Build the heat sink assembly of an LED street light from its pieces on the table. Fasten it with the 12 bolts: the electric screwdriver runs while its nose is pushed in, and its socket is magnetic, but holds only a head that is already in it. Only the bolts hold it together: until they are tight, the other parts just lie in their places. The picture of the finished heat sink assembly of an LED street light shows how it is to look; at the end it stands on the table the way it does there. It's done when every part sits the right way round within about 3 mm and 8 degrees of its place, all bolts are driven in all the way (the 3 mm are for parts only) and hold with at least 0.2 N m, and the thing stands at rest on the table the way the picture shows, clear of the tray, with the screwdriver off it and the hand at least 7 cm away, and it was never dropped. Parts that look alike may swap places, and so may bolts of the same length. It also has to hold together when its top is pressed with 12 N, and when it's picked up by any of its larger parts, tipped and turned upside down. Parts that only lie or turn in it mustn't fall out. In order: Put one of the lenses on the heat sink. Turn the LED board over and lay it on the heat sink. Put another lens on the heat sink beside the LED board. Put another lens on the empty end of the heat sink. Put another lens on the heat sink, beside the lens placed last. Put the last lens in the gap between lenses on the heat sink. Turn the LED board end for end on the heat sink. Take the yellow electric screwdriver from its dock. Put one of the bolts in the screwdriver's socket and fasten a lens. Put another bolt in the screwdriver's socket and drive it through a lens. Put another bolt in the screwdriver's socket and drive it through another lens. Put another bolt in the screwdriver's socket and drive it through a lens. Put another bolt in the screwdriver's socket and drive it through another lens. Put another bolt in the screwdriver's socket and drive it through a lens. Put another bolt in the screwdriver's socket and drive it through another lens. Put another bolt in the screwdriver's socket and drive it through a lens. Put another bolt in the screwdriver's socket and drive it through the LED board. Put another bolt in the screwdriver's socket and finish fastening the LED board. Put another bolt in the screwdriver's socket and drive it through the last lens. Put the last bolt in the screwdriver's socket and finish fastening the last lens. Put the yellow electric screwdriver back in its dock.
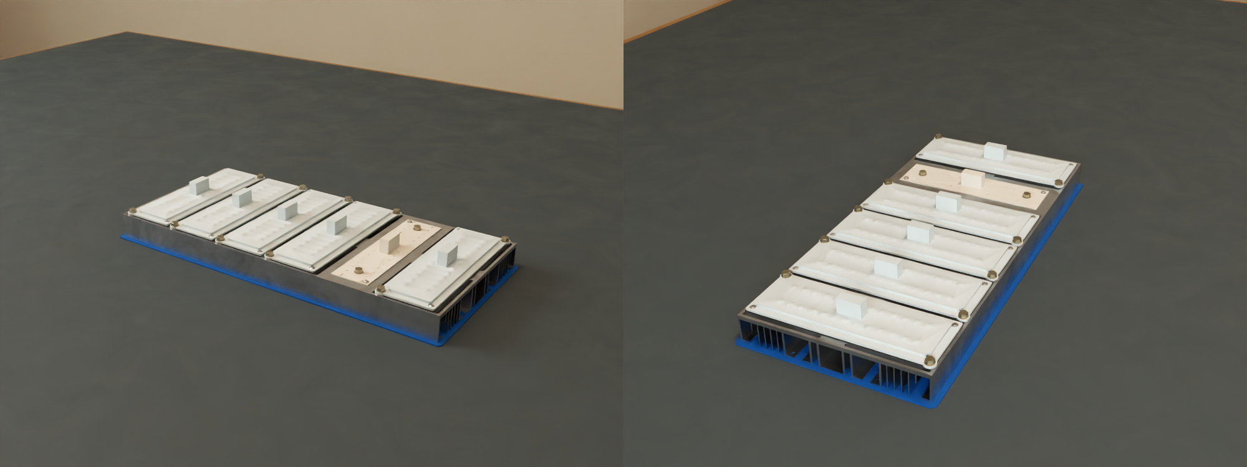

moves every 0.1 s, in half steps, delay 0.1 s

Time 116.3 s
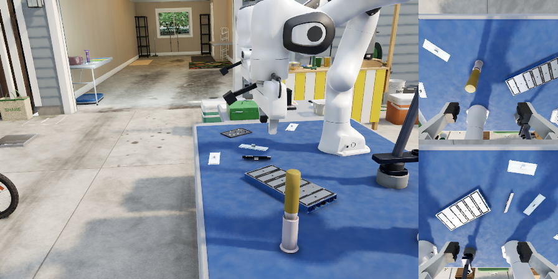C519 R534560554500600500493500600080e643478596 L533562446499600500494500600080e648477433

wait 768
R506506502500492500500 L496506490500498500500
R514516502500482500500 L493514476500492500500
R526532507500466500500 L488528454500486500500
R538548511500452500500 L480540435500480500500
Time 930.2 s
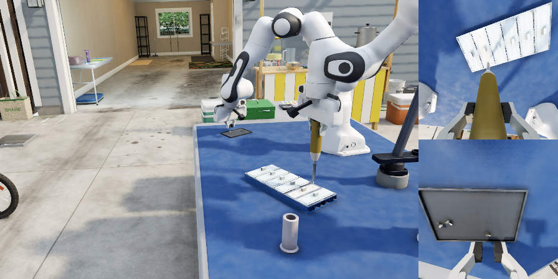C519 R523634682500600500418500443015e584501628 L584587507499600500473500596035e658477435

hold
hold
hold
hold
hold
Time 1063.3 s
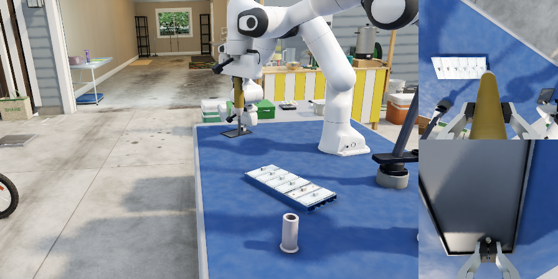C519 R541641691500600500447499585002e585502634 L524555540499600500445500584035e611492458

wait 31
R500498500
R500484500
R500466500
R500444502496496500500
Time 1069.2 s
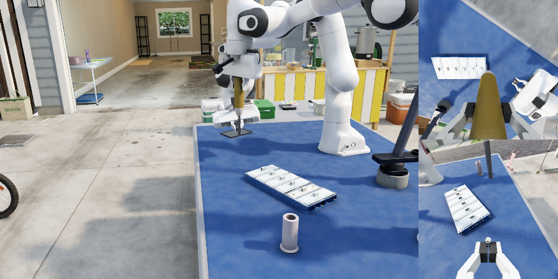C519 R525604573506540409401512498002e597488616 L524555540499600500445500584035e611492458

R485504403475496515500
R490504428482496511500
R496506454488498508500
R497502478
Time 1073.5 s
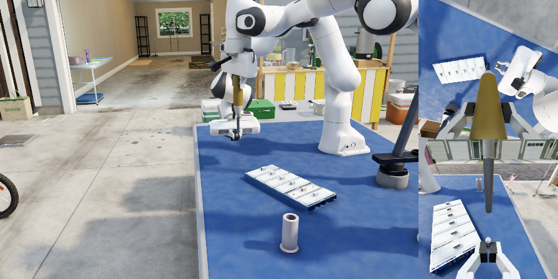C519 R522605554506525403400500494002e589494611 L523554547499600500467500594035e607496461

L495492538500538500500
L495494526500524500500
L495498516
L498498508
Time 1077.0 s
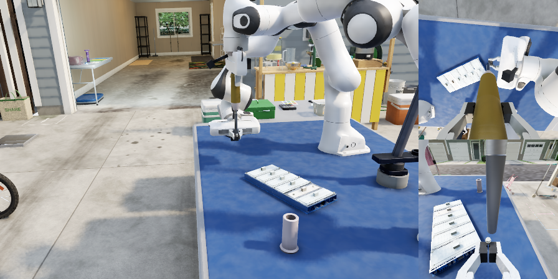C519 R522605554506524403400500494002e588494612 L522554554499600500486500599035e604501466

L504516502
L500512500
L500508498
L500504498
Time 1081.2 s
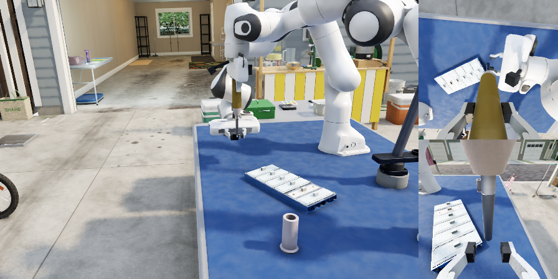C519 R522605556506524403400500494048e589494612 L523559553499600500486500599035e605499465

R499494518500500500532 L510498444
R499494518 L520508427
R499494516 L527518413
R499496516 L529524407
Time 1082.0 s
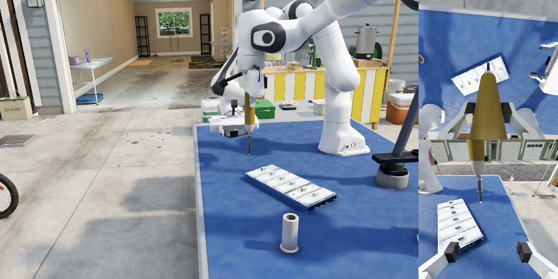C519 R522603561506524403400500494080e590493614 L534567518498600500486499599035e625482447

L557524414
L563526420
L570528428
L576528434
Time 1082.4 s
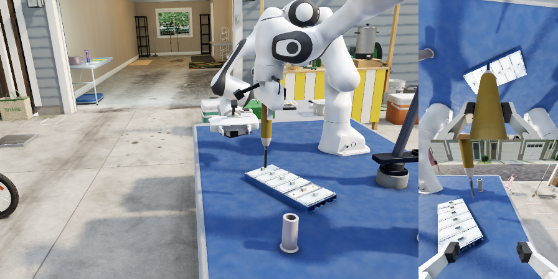C519 R522603561506524403400500494080e590493614 L545573502498600500486499599035e637478442

L580528439
L576530440
L560536454
L541542467
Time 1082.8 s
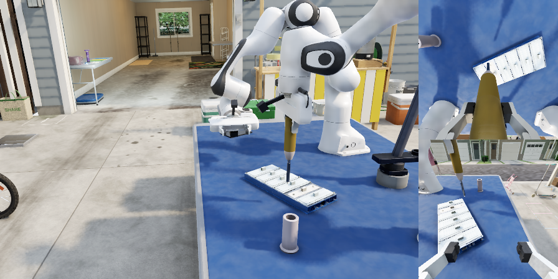C519 R522603561506524403400500494080e590493614 L561580489498600500486499599035e654477437

L521536483
R500500500 L506524494
L500510500
L500502500
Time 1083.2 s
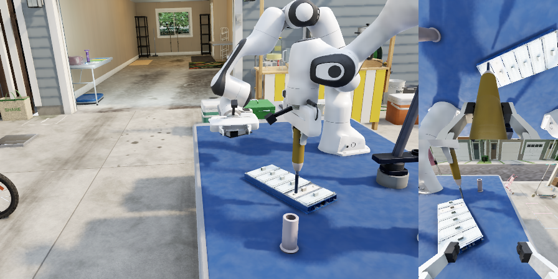C519 R522603561506524403400500494080e590493614 L565587486499600500486500599035e656477436

hold
hold
hold
hold
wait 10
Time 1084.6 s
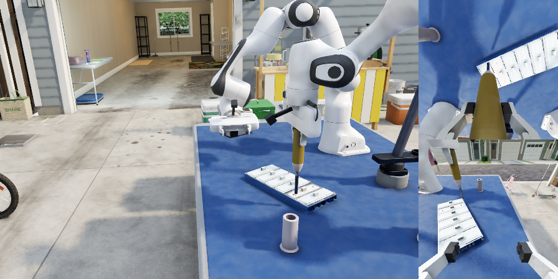C519 R522603561506524403400500494080e590493614 L565587486499600500486500599035e655477437

hold
hold
hold
hold
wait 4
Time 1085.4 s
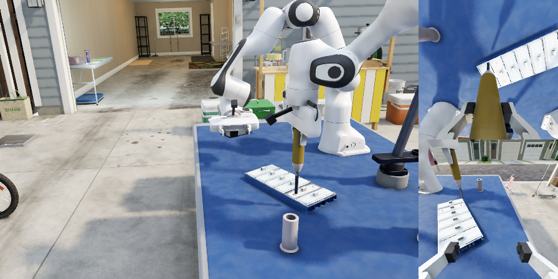C519 R522603561506524403400500494080e590493614 L565587486499600500486500599035e655477437

hold
hold
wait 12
L502502500
L506510498
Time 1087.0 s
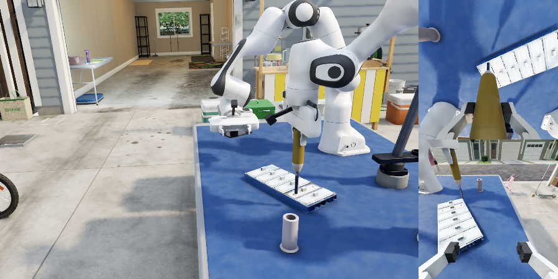C519 R522603561506524403400500494080e590493614 L565587486499600500486500599035e655477437

L506514498
L502512500
L500508502
L500506500
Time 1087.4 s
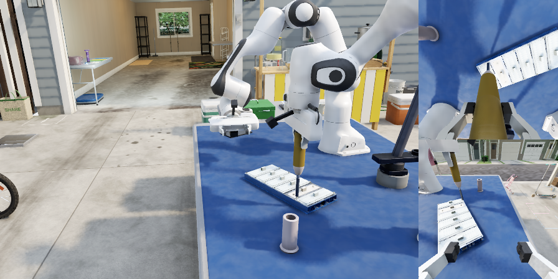C519 R522603561506524403400500494080e590493614 L565590486499600500486500599035e654477437

L500504500
L500502500
L500502500
hold
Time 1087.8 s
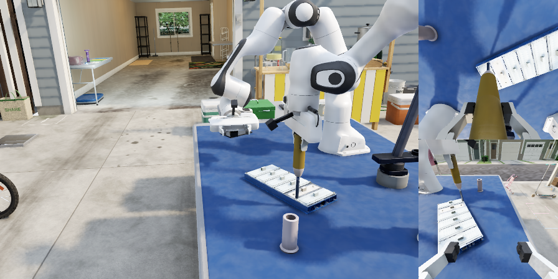C519 R522603561506524403400500494080e590493614 L565591486499600500486500599035e653477437

hold
hold
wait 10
L500502500
L502506500
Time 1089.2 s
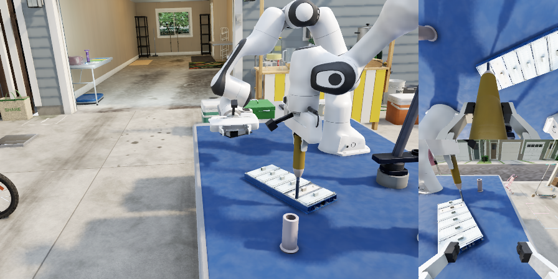C519 R522603561506524403400500494080e590493614 L565591486499600500486500599035e653477437

L502510498
L502516498
L500514498
hold
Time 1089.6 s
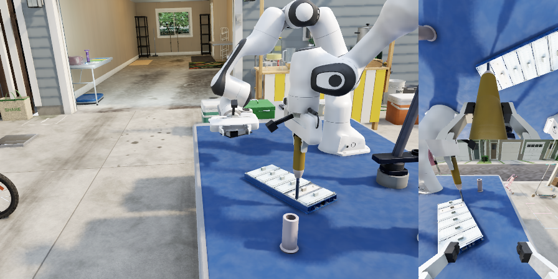C519 R522603561506524403400500494080e590493614 L565592486499600500486500599035e652477438

hold
hold
hold
L502512498
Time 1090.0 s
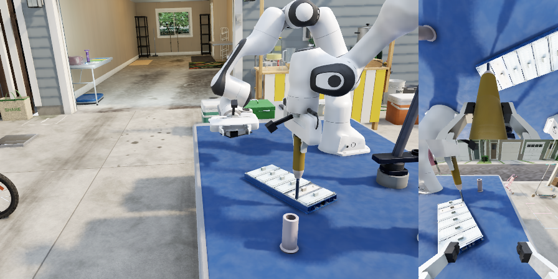C519 R522603561506524403400500494080e590493614 L565593486499600500486500599035e652477438

hold
hold
hold
hold
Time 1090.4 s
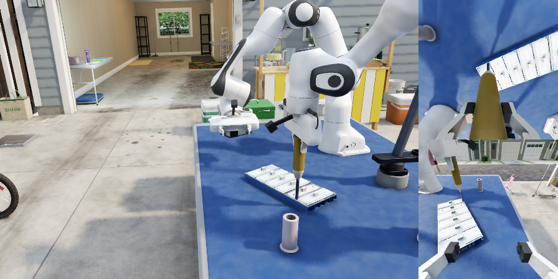C519 R522603561506524403400500494080e590493614 L565593486499600500486500599035e652477438

hold
hold
L502512500
hold
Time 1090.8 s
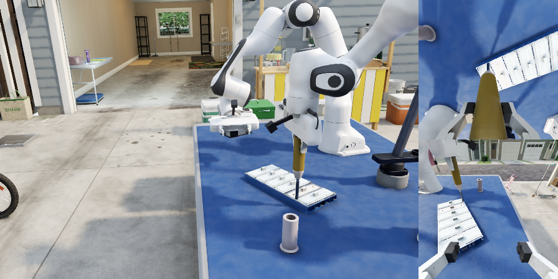C519 R522603561506524403400500494080e590493614 L565593486499600500486500599035e652477438

hold
hold
L502512498
hold
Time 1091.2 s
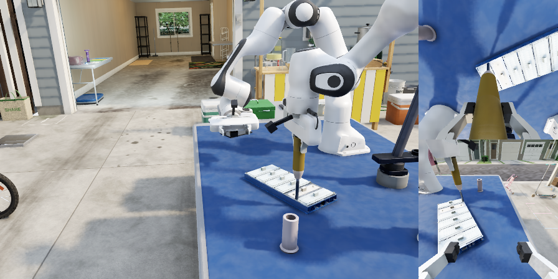C519 R522603561506524403400500494080e590493614 L565593486499600500486500599035e651477438

hold
L502514500
hold
hold
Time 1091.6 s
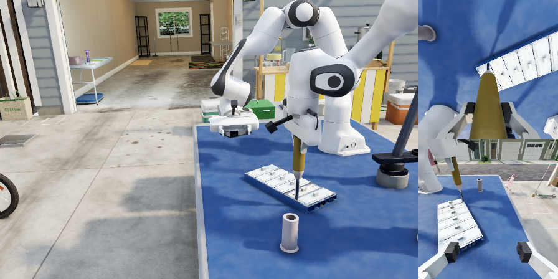C519 R522603561506524403400500494080e590493614 L565593486499600499486500599035e651477438

hold
hold
hold
hold
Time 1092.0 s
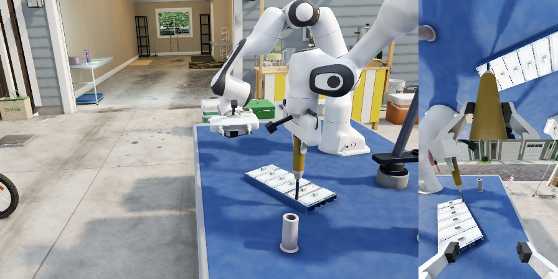C519 R522603561506524403400500494080e590493614 L565593486499600499486501599035e651477438

hold
hold
hold
hold
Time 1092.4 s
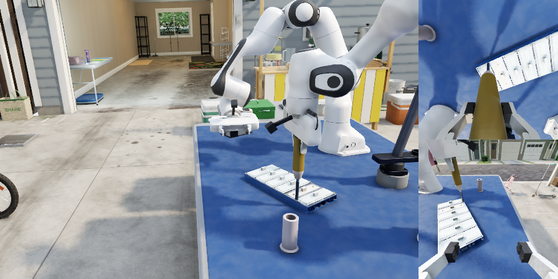C519 R522603561506524403400500494080e590493614 L565593486499600499486501599035e651477438

hold
hold
hold
hold
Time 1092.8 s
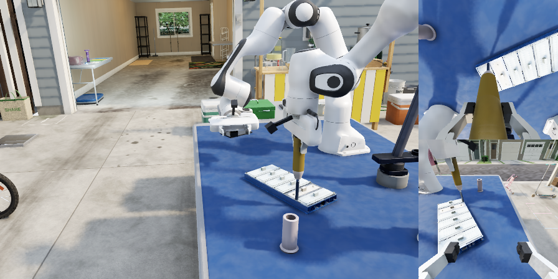C519 R522603561506524403400500494080e590493614 L565593486499600499485500599035e651477438

hold
hold
hold
hold
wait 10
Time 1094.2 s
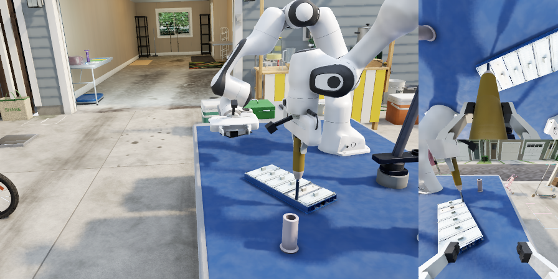C519 R522603561506524403400500494080e590493614 L565593486499600499486501599035e651477438

hold
hold
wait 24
L502504498
L502490498
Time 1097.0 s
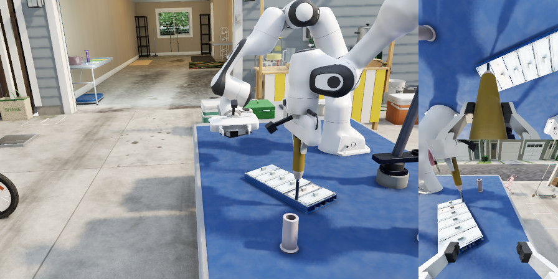C519 R522603561506524403400500494080e590493614 L565593486499600499486500599035e651477438

L502468500
L502448500
L496422498
L492406494500504500500
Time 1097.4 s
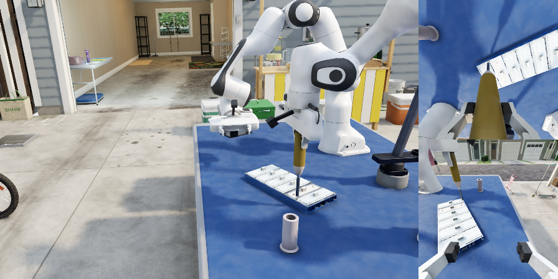C519 R522603561506524403400500494080e590493614 L566585486499600500486500599035e659477435

L479410477500506500500
L456434451500506500500
L436462424502506498500
L433484414
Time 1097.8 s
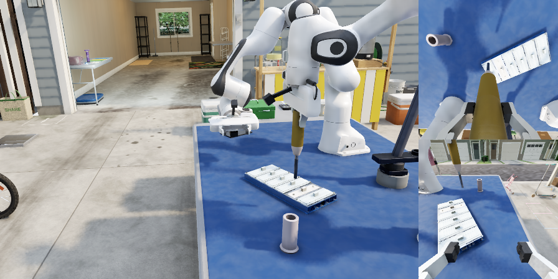C519 R522603561506524403400500494080e590493614 L561571480498600500490500599035e663477433

L441496408500504500500
L457500401
L473496395
L490494392
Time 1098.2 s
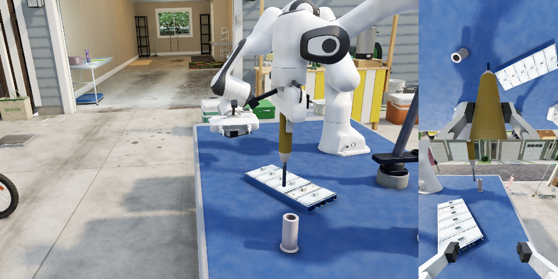C519 R522603561506524403400500494080e590493614 L548569461500600501494499600035e657477432

L501496396
L505500404
L506510426498500500500
L505522456
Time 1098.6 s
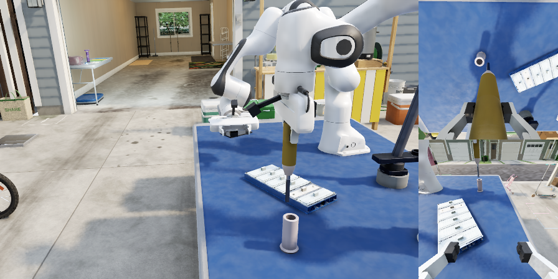C519 R522603561506524403400500494080e590493614 L547569437499600501493499600035e660477430

L503532482
L502544496
L500554500
L500562500
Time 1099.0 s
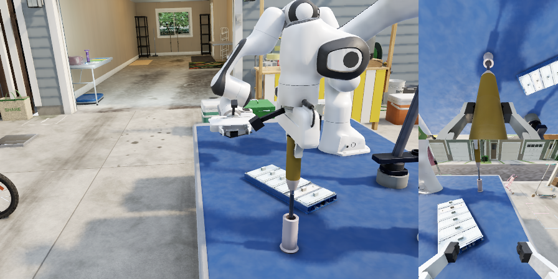C519 R522603561506524403400500494080e590493614 L548576433499600500493500600035e657477430

L500564500
L500558502
L502546502
L502532502
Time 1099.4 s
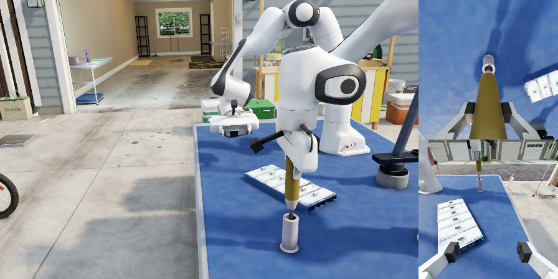C519 R522603561506525403400500494080e590493614 L548589433499600500493500600035e649477431

L500522502
L500516500
L500512500
L500510500
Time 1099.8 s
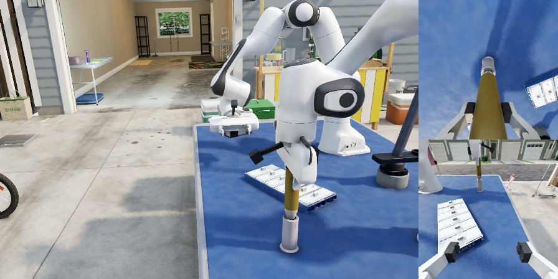C519 R522603561506525403400500494080e590493614 L548595433499600500493500600035e645477431

L498506500
hold
hold
L500498500
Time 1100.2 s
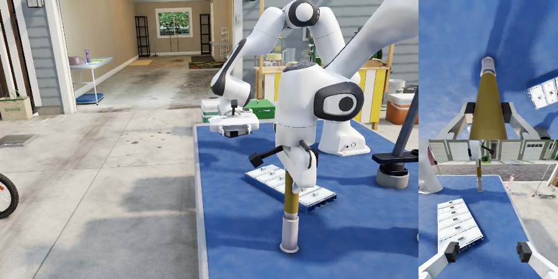C519 R522603561506524403400500494080e590493614 L548597433500600500493500600035e643477431

hold
hold
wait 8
L500498500500500502540
L500500500500500502540
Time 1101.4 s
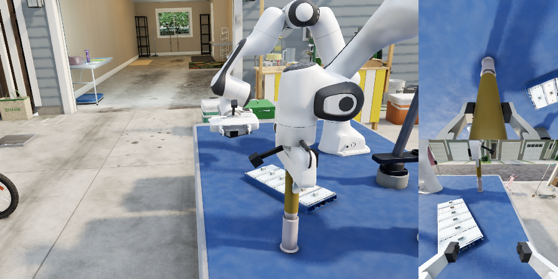C519 R522603561506524403400500494080e590493614 L548597433499600500493500600035e643477431

L498500500500500500540
L500500500500500500538
hold
hold
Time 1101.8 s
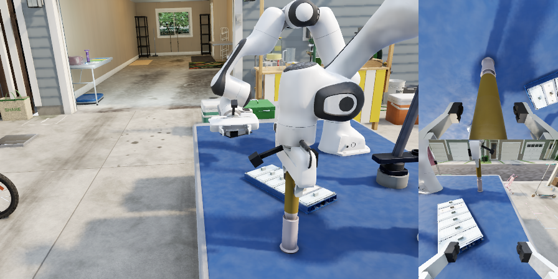C519 R522603561506524403400500494080e590493614 L548597433499600500493500600078e643477431

hold
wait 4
L500494500
L498482498
L498466498
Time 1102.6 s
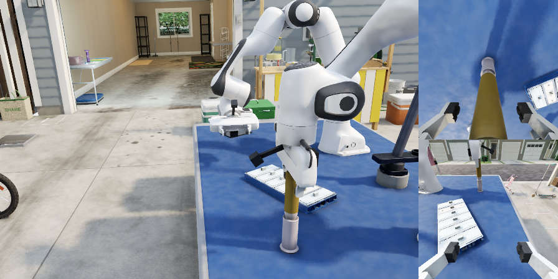C519 R522603561506524403400500494080e590493614 L548596433499600500493500600080e644477431

L500454498
L500446500
L500444500
L500452500
